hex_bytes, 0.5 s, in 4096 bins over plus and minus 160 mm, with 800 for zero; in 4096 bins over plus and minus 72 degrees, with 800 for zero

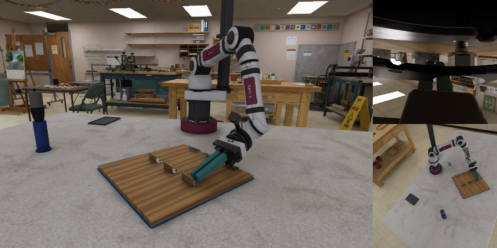R 33 259 502, -73 35 -59, 62 -1 -78, 5. Camera 295, 0 26 97, 100 -2 0

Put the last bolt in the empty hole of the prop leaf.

8287FE80F800800800EB2
